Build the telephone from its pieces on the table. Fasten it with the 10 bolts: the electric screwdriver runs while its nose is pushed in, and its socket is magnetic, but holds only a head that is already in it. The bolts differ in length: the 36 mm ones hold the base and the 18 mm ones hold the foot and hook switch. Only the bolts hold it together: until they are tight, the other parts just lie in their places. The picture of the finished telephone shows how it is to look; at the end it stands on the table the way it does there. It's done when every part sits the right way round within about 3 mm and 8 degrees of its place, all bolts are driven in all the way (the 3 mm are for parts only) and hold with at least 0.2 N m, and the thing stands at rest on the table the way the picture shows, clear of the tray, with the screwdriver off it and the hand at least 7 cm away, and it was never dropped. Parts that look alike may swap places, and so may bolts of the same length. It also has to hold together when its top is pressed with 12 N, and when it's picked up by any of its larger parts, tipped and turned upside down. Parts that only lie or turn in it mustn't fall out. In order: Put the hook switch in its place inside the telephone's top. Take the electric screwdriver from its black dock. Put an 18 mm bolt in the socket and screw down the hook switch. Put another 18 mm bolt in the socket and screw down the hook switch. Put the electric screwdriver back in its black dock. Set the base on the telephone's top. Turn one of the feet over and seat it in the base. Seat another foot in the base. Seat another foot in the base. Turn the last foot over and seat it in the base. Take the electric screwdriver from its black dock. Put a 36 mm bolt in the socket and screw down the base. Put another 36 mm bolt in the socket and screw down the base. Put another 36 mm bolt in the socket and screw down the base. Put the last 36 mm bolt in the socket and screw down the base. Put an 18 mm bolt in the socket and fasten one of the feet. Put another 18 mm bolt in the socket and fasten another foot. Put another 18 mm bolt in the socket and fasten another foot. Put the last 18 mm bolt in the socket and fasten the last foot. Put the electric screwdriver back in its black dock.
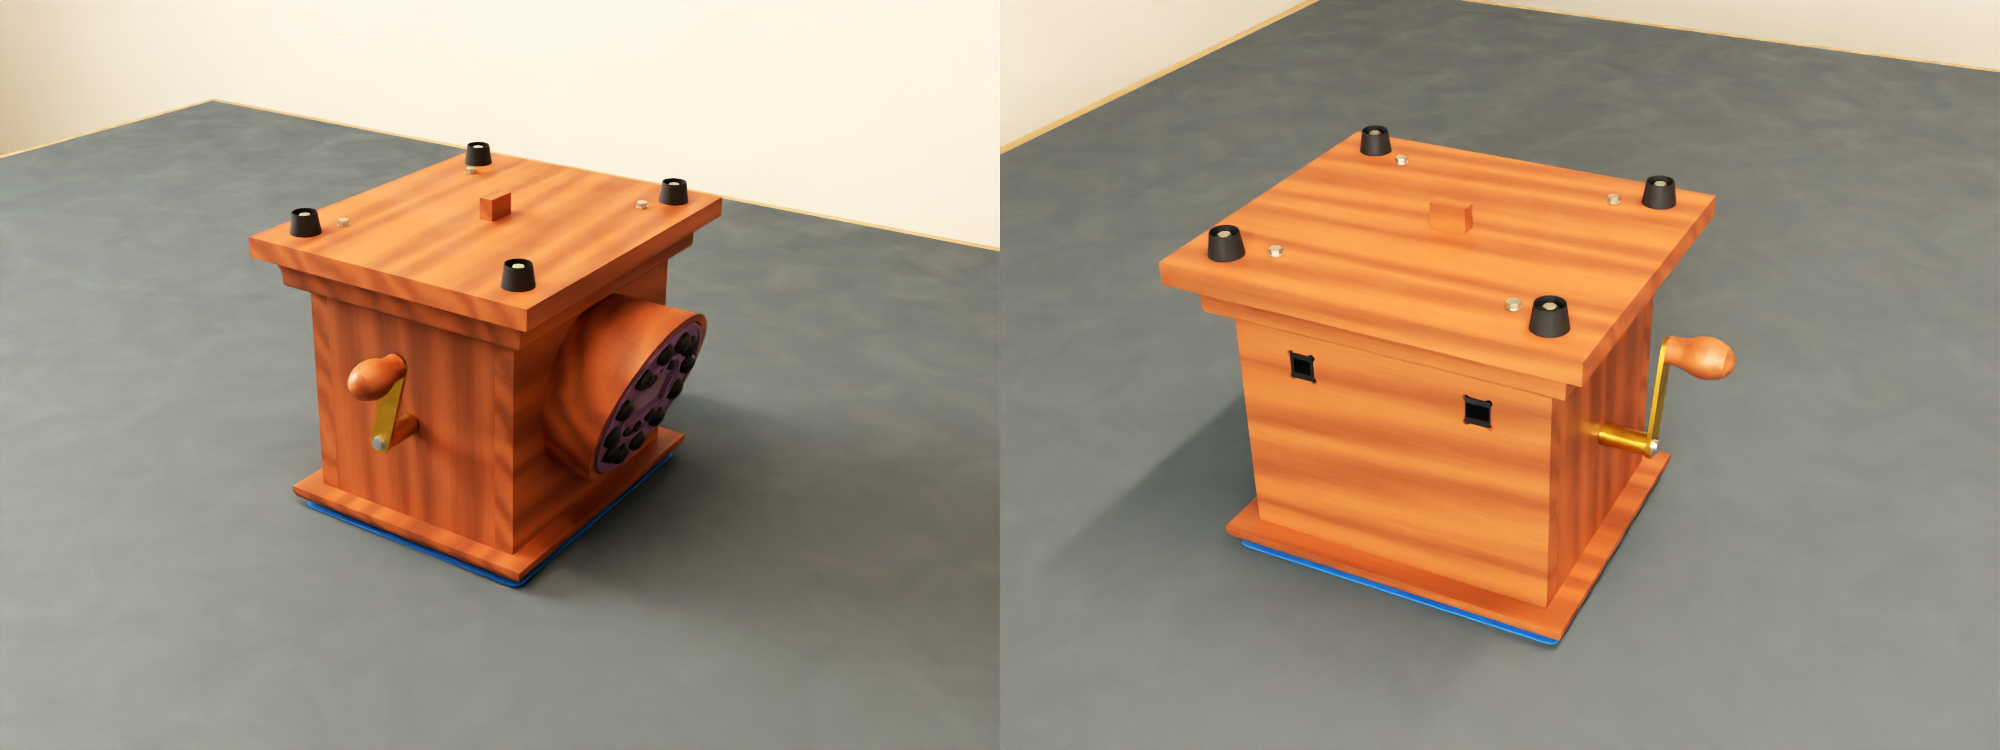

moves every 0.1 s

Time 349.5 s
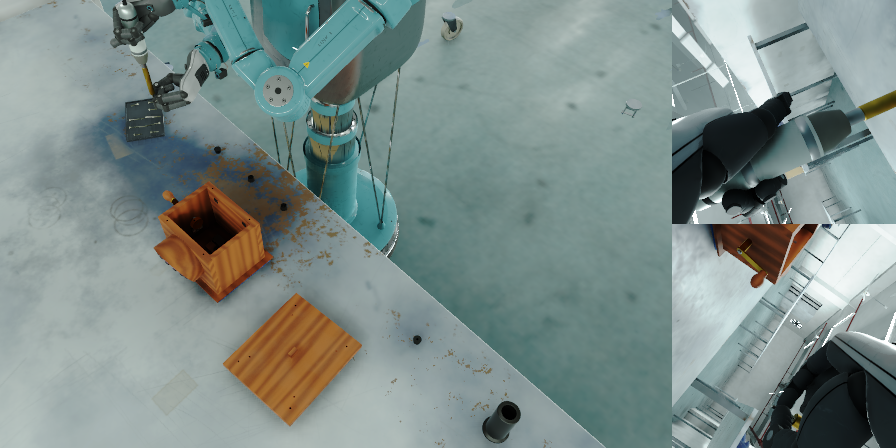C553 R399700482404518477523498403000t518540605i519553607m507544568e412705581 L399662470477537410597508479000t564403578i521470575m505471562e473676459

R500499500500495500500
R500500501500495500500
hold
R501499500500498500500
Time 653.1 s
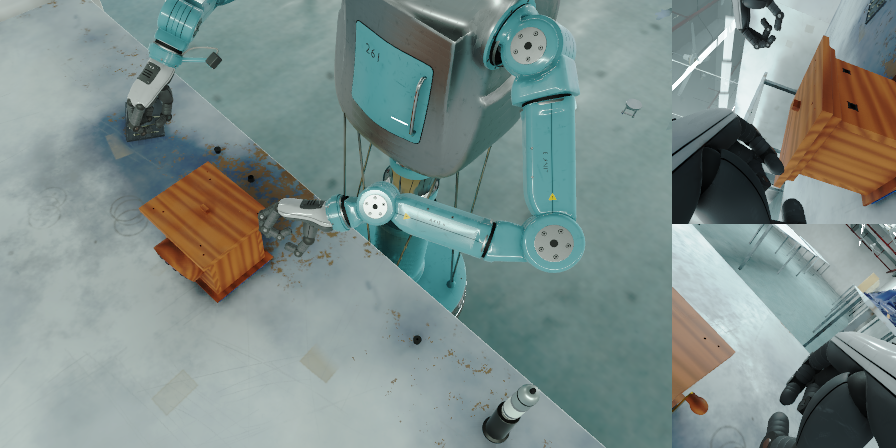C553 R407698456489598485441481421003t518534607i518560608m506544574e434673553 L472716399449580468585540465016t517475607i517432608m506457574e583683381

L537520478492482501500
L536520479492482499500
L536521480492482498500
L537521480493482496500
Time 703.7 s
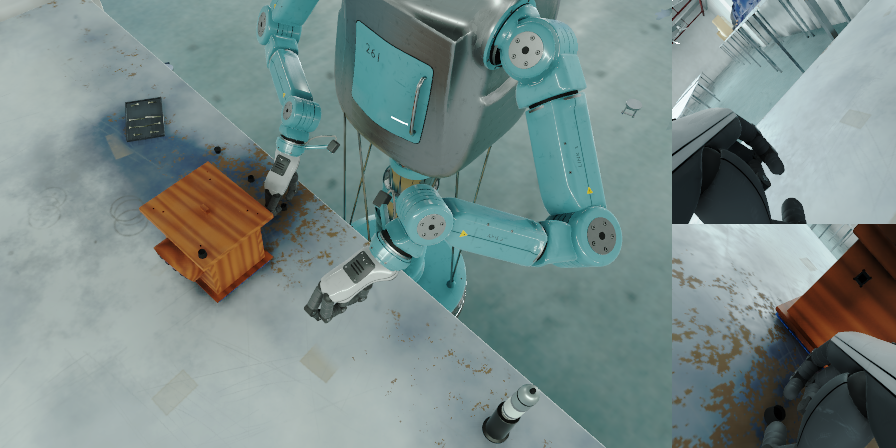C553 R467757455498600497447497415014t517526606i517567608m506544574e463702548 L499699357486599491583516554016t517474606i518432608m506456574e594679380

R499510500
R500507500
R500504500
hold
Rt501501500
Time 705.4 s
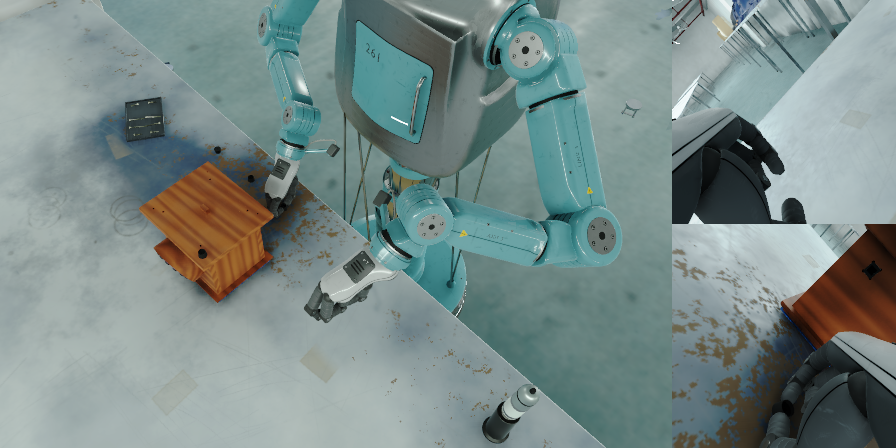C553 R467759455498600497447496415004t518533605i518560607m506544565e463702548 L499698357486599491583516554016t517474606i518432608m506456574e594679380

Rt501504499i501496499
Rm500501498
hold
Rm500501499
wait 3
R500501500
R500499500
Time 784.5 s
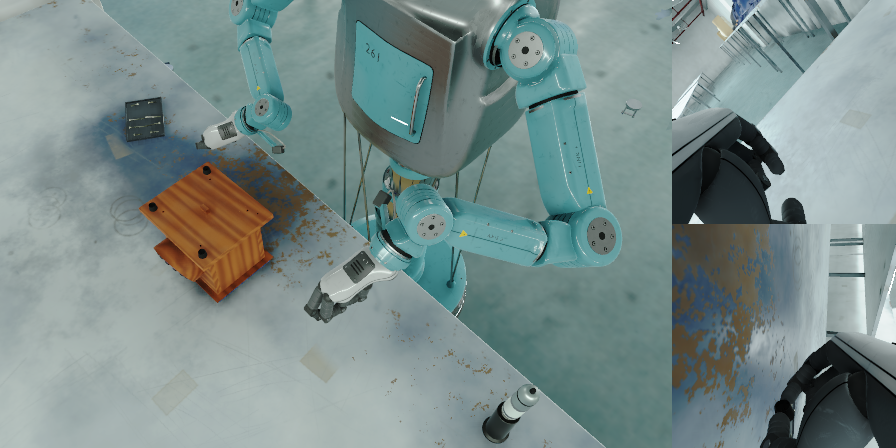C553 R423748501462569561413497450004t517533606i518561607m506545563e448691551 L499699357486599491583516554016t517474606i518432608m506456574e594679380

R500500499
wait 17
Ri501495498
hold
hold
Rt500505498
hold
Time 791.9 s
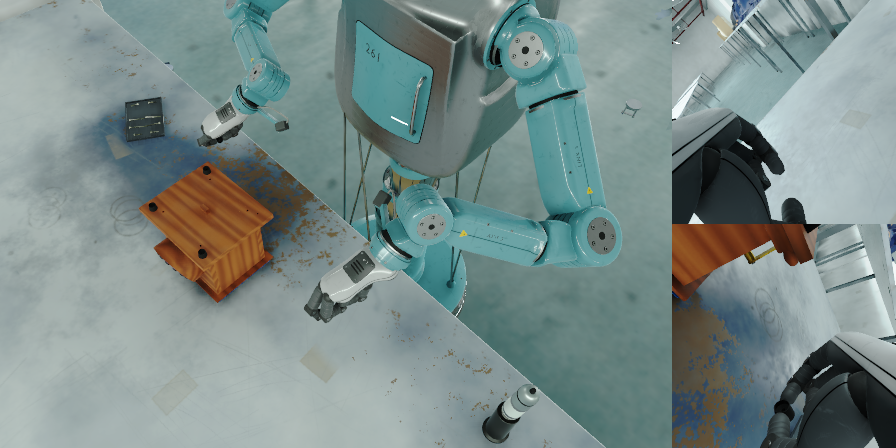C553 R431730482477592533414496450004t517533606i518560607m506545563e446689550 L499698357486599491583516554016t517474606i518432608m506456574e594679380

R513467470484500491500
R514467469484500491500
R513468469483499491500
R513470469483499491500
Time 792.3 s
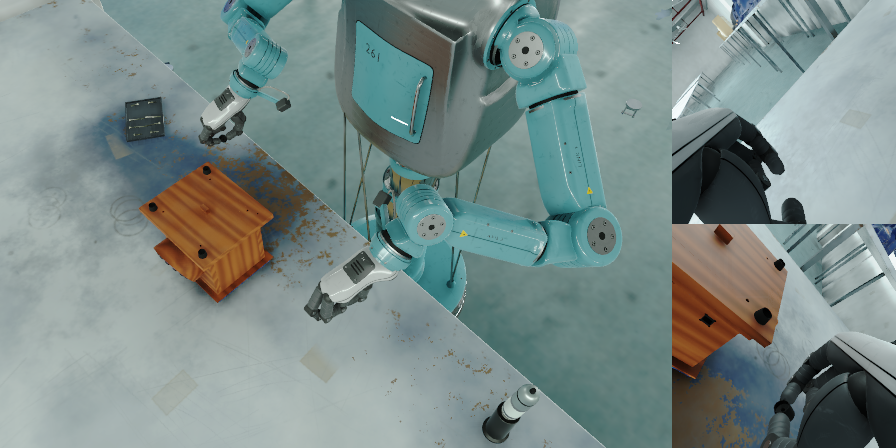C553 R437717468490599510414496450004t517533606i518560607m506545563e445690545 L499699357486599491583516554016t517474606i518432608m506456574e594679380

R513475469483499491500
R513482469484500491500e502505486
R514488470484500491500
R514492470483499491500
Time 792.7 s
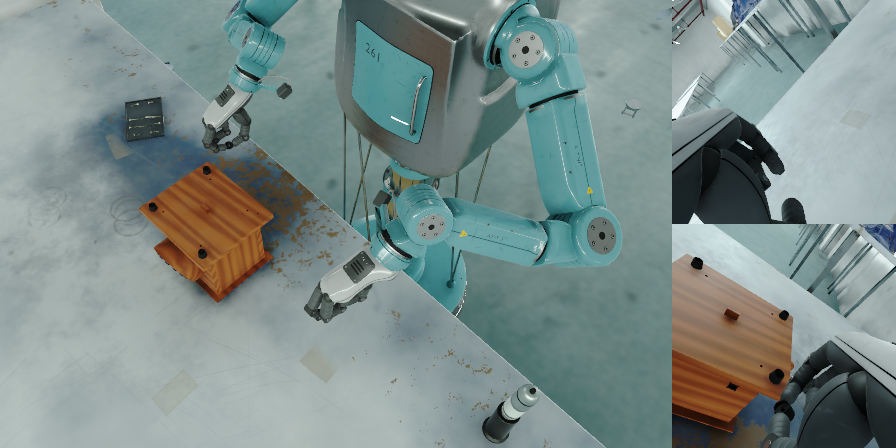C553 R443710456502599490413496450004t517533606i518560607m506545563e446692539 L499698357486599491583516554016t517474606i518432608m506456574e594679380

R513496470483499491500
R512498470483499491500
R512498471483499491500
R513498472483500491500
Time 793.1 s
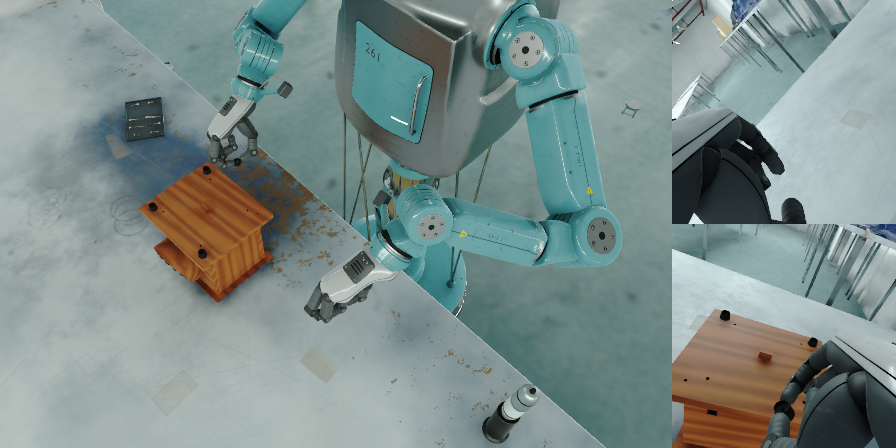C553 R450708441517592464414496450004t517533606i518560607m506545563e451697537 L499699357486599491583516554016t517474606i518432608m506456574e594679380

R513499472483500491500
R512501472483499491500
R512503473483499491500
R512504473483499491500e516510499
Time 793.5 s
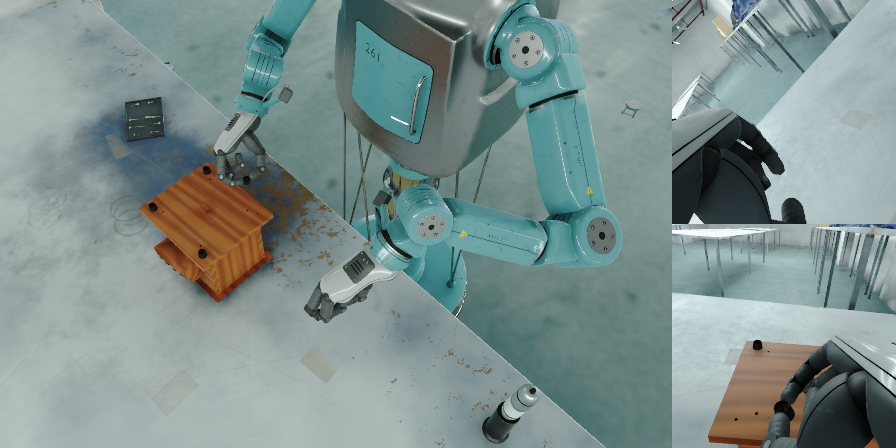C553 R456708429529577444414496450004t517533606i518560607m506545563e458702536 L499699357486599491583516554016t517474606i518432608m506456574e594679380

R511505474483500491500
R510507476485500492500
R508509481487500493500
R506511486490499495500
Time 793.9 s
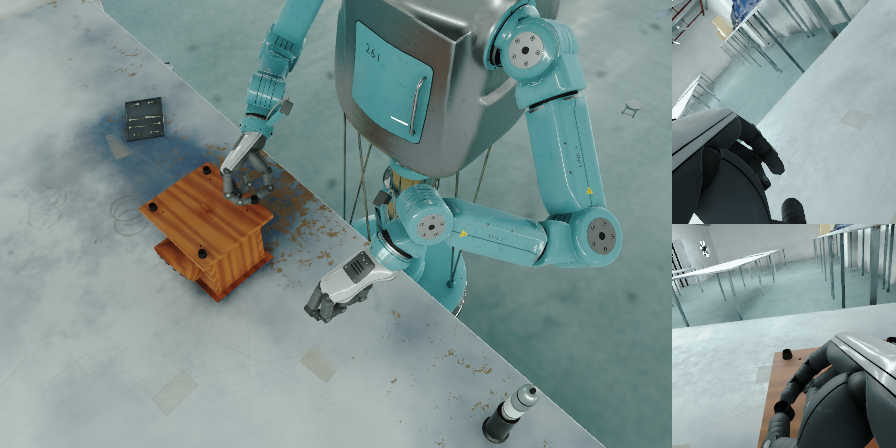C553 R460710419538561430414496450004t517533606i518560607m506545563e465706535 L499699357486599491583516554016t517474606i518432608m506456574e594679380

R503511492494500497500
R501508497
R501504499
hold
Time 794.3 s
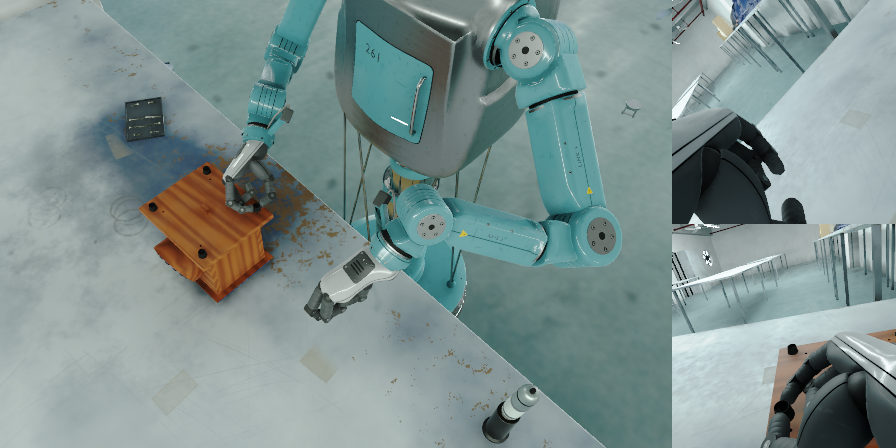C553 R461713418539558428413496450004t517533606i518560607m506545563e468707535 L499699357486599491583516554016t517474606i518432608m506456574e594679380

hold
hold
Rt500504498
hold
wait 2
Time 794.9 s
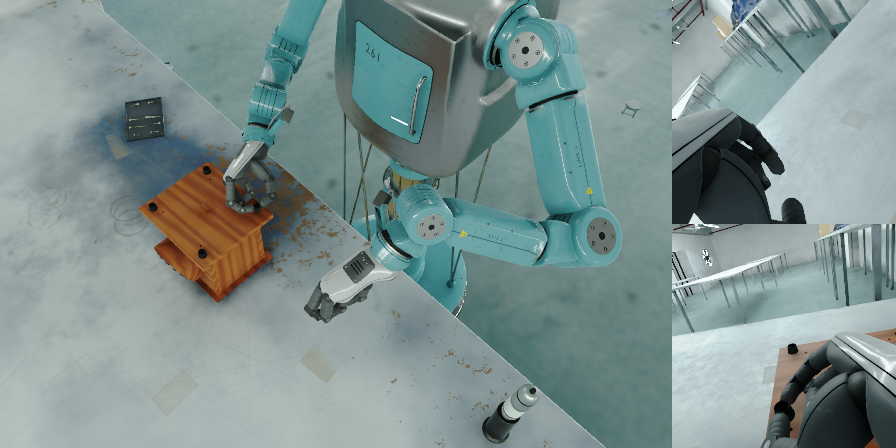C553 R461713418539558428413496450004t517533606i518560607m506545563e468707535 L499699357486599491583516554016t517474606i518432608m506456574e594679380

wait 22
R500501500
R500502500
R499504500499500500500t500505498
R499506501
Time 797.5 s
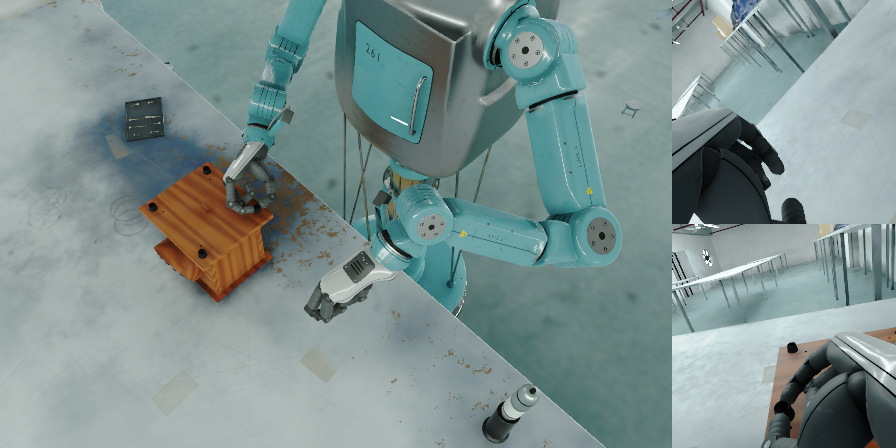C553 R461714418539558428413496450004t517533606i518560607m506545563e468707535 L499699357486599491583516554016t517474606i518432608m506456574e594679380

R500507501
R500506501
R500505500
R500504500
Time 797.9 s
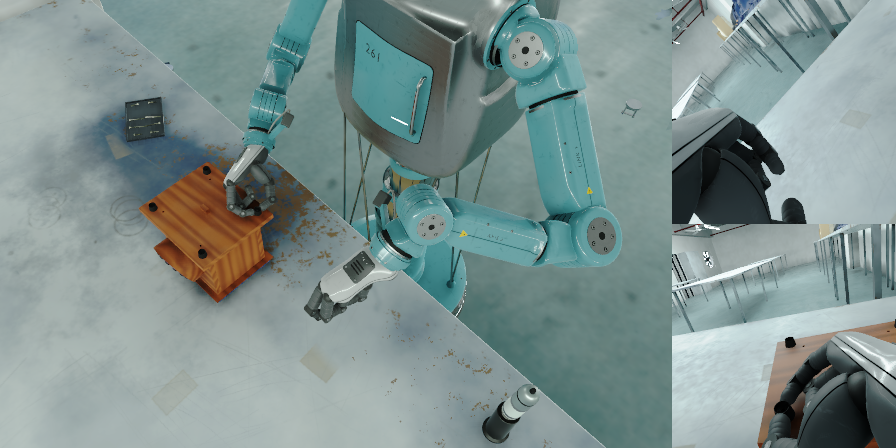C553 R461716418539557428413496450004t516533606i518560607m506545563e469707536 L499699357486599491583516554016t517474606i518432608m506456574e594679380

Rt500502499i500498499
R501501500t500499500i500499500
Ri500501500
R500501500t500498501i500502500
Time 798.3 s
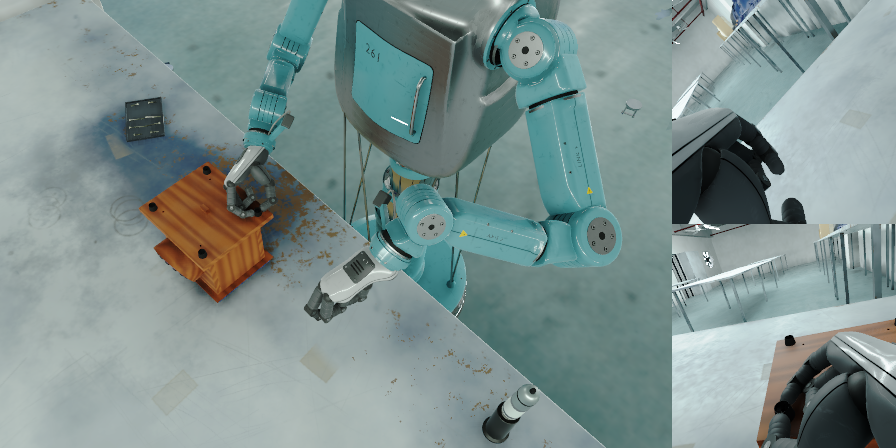C553 R461717418539557428413496450004t517533606i518560608m506545563e469707536 L499699357486599491583516554016t517474606i518432608m506456574e594679380

Rt500497501i500503500
R500501500i500502500
Rt499498500
Rt499498500
Rt499494502i500504500m500500502
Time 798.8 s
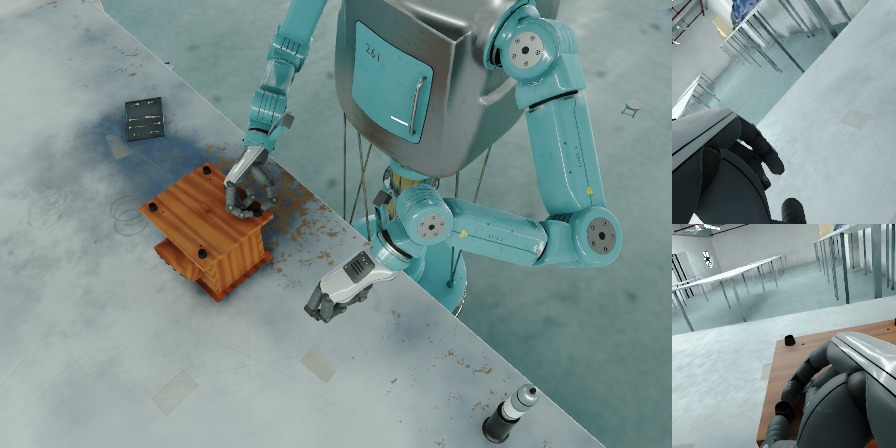C553 R461717418539557428413496450008t517531606i518563608m506545563e469707536 L499699357486599491583516554016t517474606i518432608m506456574e594679380

Rt499493501i499504500m500499506
hold
Rt499496500m500499510
Rt500496500i500501500m500501508
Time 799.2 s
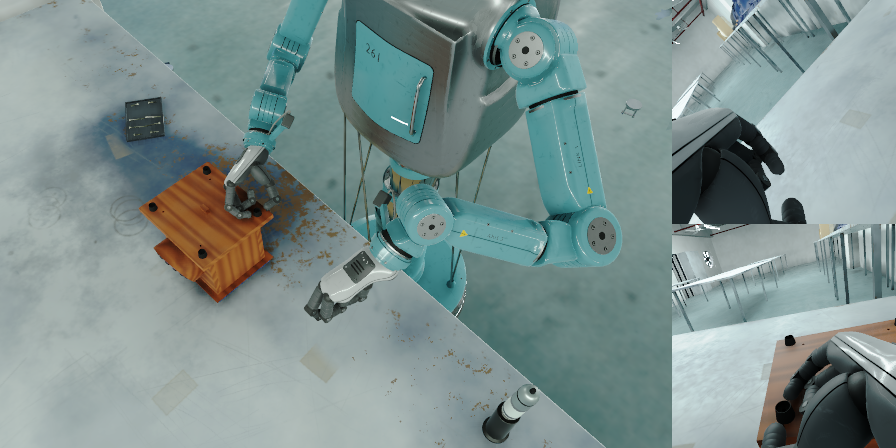C553 R461717418539557428413496450015t517525607i517567608m506543571e469707536 L499699357486599491583516554016t517474606i518432608m506456574e594679380

R499500500i500501500m500502509
R499498502t500499500m500501507
R497495504t500502500
R496491506t500503500m500500501
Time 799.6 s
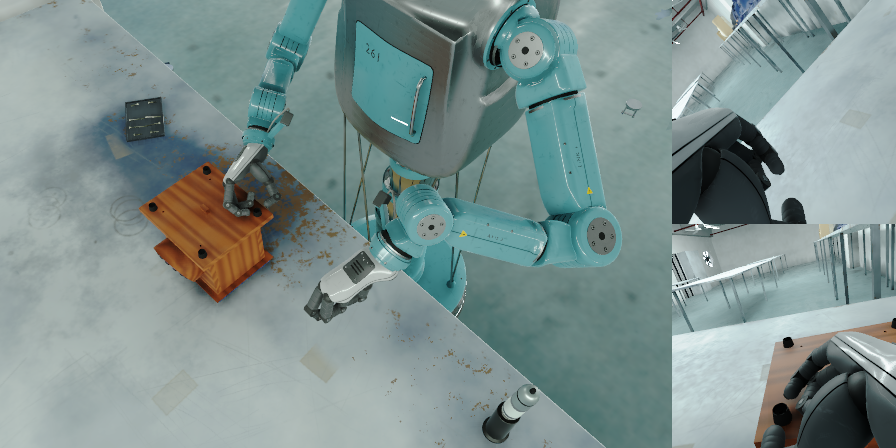C553 R460716419539557428413496450017t517524607i517568608m506544579e469707537 L499699357486599491583516554016t517474606i518432608m506456574e594679380

R495488509m500499498
R495488510
R496490508m500499498
R497494505m500500497
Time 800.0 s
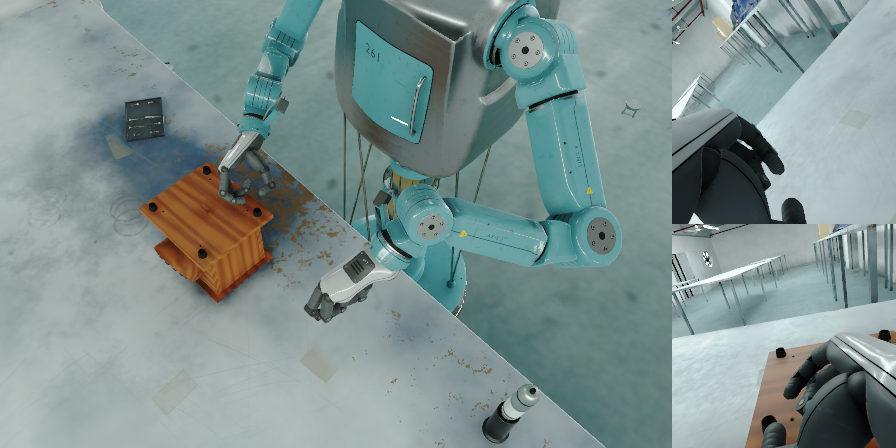C553 R458711423539557428413496450015t517525607i517568608m506543577e466705540 L499699357486599491583516554016t517474606i518432608m506456574e594679380

R499497502
hold
hold
R500500500
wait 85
Lt502499501
Lt518490503i501497499m499498506
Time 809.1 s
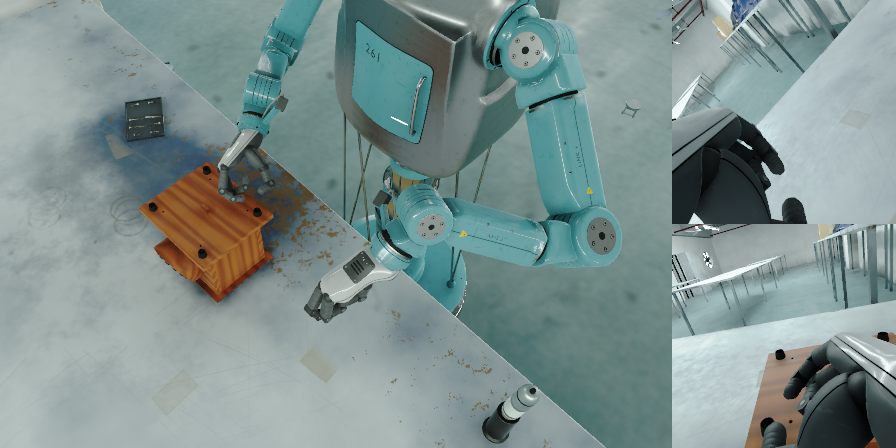C553 R458711423539557428413496450015t517525607i517568608m506543575e466705540 L499699357486599491583516554015t518474607i518432608m506456574e594679380

Lt539474499i502492498m499491518
Lt546456488i504490498m498476528
Lt533445474i503491498m499464529
Lt511451472i503495499
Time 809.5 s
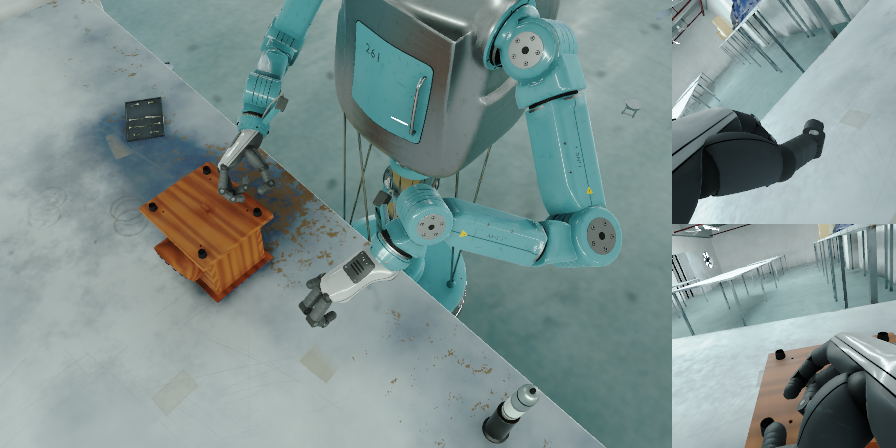C553 R458711423539557428413496450015t517525607i517568608m506543575e466705540 L499699357487599491583516554000t570426594i521421605m504429607e594679380

Lt499471481
Lt495488492m500492502
Lt496496497
Lt498498499
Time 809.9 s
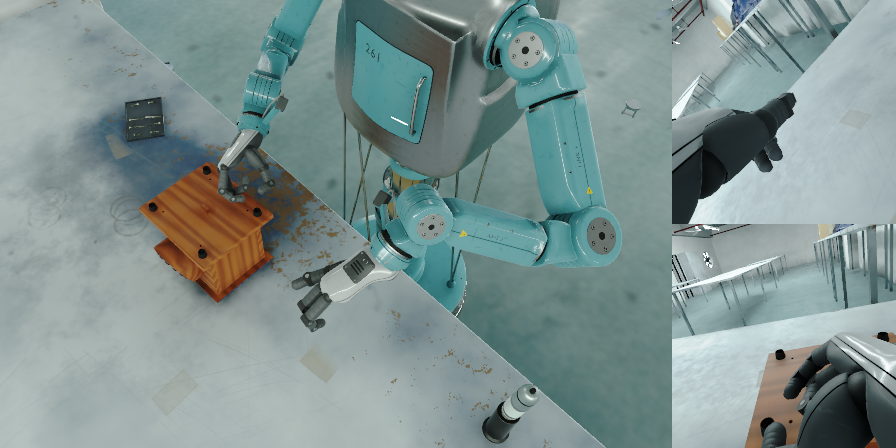C553 R458711423539557428413496450015t517525607i517568608m506543575e466705540 L499699357486599491583516554000t566406580i523420605m505417611e594679380

hold
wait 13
L502499499499501501500
L506498498498503503500
L512496495496506506500
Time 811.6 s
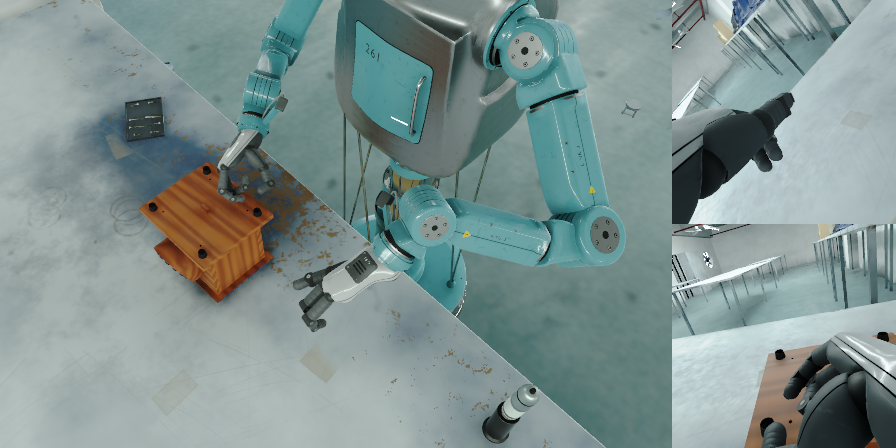C553 R458711423539557428413496450015t517525607i517568608m506543575e466705540 L500698357484598490583518552000t565404580i523420605m504416611e596679380

L518495493494509508500e539482503
L523493491493512510500
L527493490491513510500
L526495490492510508500
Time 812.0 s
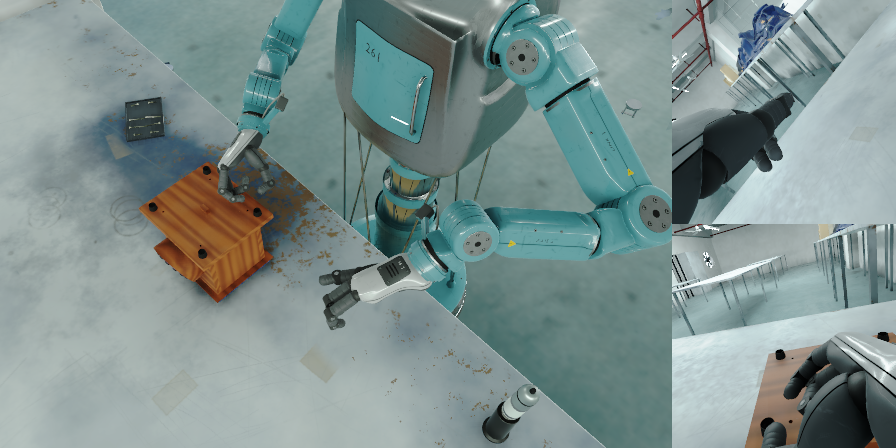C553 R458711423539557428413496450015t517525607i517568608m506543575e466705540 L508695353470594483587534536000t565404580i523420605m504416611e614668382

L521496492494506505500e530460501
Re498500500 L517497494495504503500
L516497495495504503500
L516497495496505503500e514474504
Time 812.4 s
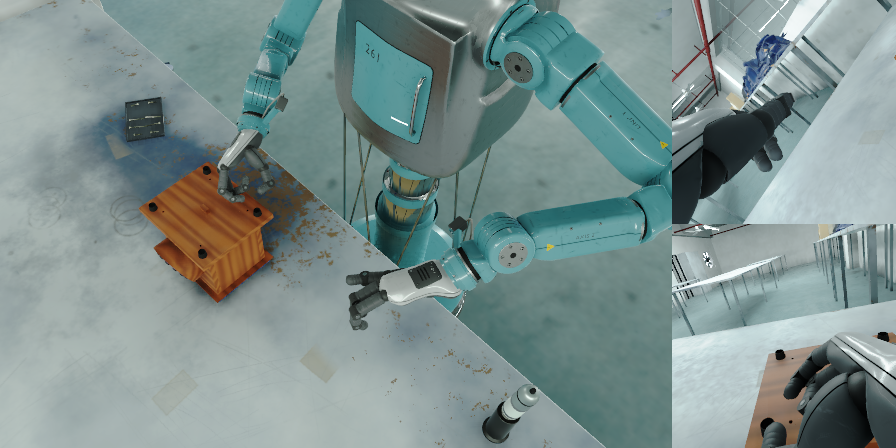C553 R458711423539557428413496450015t517525607i517568608m506543575e465705540 L516694350463590478587542526000t565404580i523420605m504416611e625652384

L518499494495505502500
L523500491493504500500
L529499489491503500500
L535499486489503499500
